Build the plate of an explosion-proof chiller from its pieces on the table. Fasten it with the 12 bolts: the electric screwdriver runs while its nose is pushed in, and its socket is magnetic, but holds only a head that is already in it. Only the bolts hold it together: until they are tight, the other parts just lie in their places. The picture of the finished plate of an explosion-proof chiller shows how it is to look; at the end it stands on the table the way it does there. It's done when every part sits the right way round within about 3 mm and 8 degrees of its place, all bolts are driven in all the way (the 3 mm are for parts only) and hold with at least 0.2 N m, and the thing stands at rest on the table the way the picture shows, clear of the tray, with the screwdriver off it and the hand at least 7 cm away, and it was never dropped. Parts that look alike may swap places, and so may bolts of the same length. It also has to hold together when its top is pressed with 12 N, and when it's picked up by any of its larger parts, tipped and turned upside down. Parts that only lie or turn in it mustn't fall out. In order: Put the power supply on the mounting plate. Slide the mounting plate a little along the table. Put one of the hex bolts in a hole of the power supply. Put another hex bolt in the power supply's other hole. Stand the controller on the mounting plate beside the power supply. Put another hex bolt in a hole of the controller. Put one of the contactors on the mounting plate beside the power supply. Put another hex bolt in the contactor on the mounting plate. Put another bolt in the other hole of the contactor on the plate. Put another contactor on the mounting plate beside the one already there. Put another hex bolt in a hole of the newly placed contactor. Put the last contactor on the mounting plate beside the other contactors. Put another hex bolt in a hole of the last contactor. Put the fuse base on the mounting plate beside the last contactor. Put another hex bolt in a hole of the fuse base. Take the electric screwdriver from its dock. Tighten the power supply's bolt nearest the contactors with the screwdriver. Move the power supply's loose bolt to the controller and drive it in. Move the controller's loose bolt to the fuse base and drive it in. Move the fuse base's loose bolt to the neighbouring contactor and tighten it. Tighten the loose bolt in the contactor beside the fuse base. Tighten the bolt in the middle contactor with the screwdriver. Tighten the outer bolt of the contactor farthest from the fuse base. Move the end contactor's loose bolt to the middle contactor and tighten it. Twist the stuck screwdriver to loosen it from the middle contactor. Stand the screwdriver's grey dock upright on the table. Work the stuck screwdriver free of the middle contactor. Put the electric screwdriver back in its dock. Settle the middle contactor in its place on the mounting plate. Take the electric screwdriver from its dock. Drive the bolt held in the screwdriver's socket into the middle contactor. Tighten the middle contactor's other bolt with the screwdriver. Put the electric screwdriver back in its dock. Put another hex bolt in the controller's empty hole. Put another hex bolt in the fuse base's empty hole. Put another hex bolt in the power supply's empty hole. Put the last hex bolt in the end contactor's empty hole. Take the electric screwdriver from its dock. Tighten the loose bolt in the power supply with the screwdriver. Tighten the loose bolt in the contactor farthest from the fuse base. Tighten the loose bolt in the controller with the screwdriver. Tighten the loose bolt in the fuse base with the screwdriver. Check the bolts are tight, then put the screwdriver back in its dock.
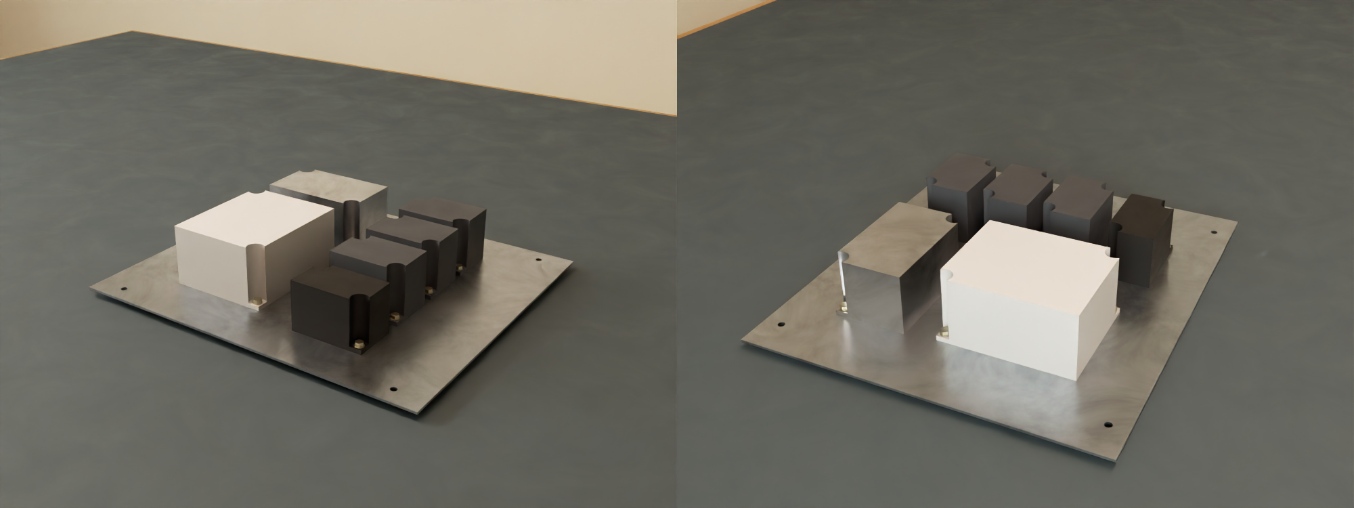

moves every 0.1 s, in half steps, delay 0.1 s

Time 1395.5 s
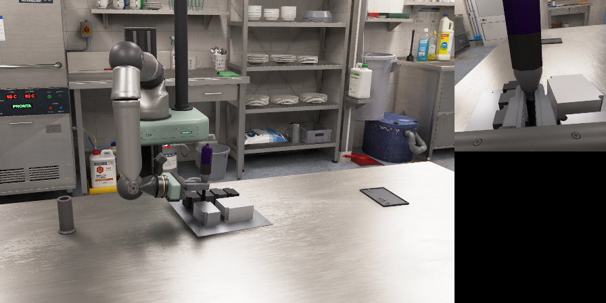C517 R487631578592513538538498408010e429537586

hold
hold
hold
hold
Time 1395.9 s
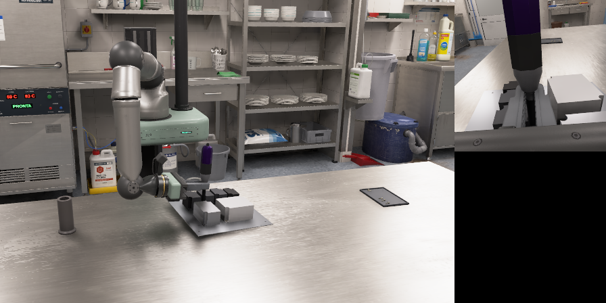C517 R487630579592513538539498408010e429536586

hold
hold
hold
hold
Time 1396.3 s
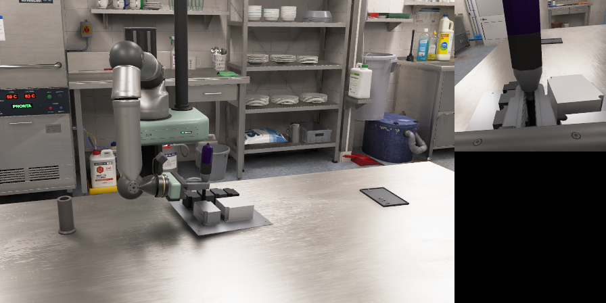C517 R487630579592513538539498408010e429536586

hold
hold
hold
hold
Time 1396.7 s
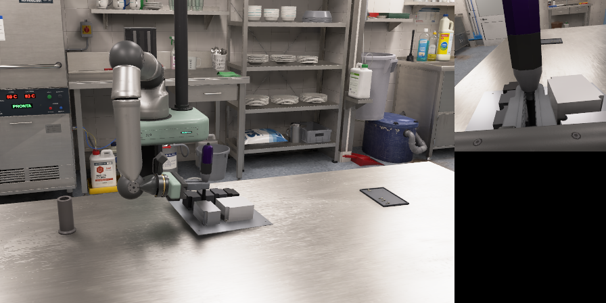C517 R487630579592513538539498408010e429536586

hold
hold
hold
R499494498
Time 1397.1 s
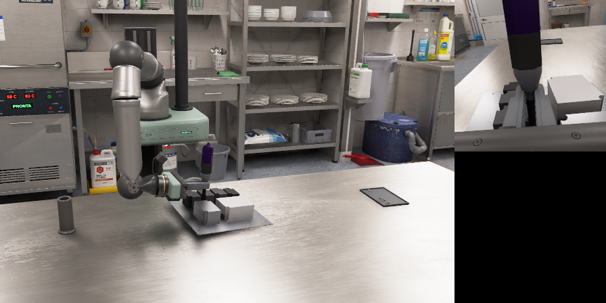C517 R487630578592513538538498408010e429537586

hold
hold
hold
hold
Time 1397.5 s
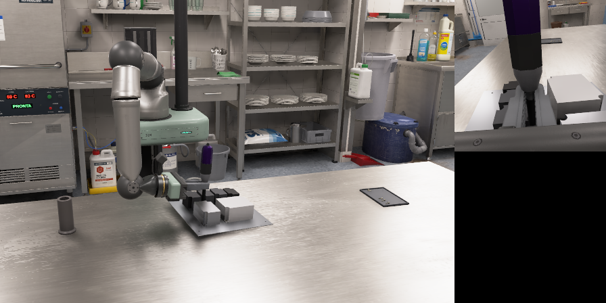C517 R487630579592514538538498408010e429536586

hold
R500492500
hold
hold
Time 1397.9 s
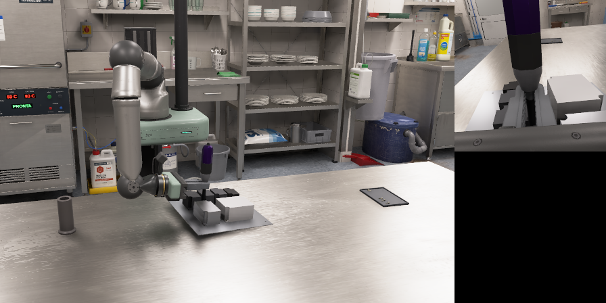C517 R487630579592514538538498408010e429536586

hold
hold
hold
hold
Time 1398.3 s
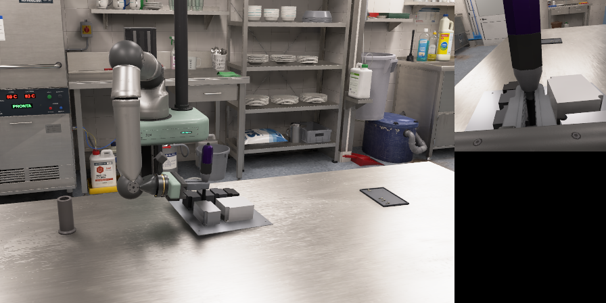C517 R487630578592513538538498408010e429536586

hold
hold
hold
hold
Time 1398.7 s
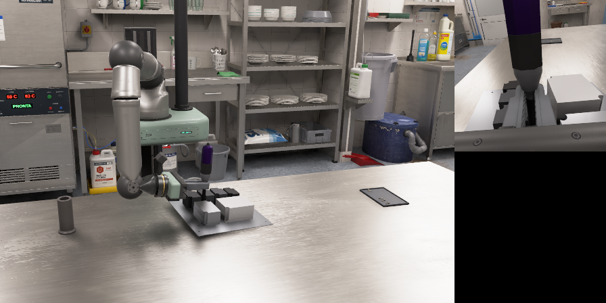C517 R487630578592513538538498408010e429536586

hold
hold
hold
hold
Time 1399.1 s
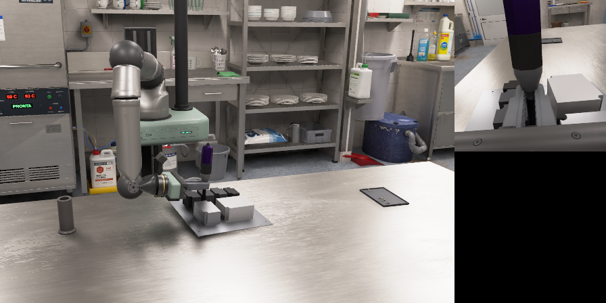C517 R487630578592514538538498408010e429536586

hold
hold
hold
hold
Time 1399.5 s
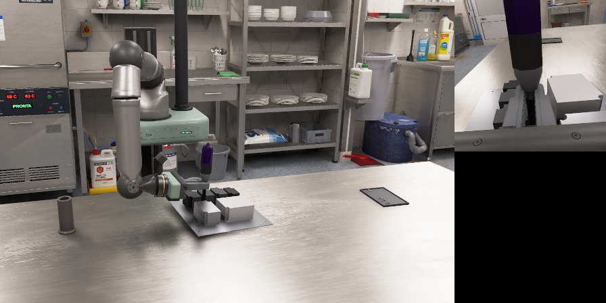C517 R487630578592514538538498408010e429536586

hold
hold
hold
hold
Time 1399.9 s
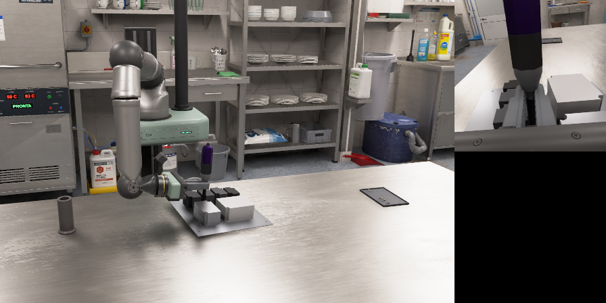C517 R487630578592514538538498408010e429536586

hold
hold
hold
hold
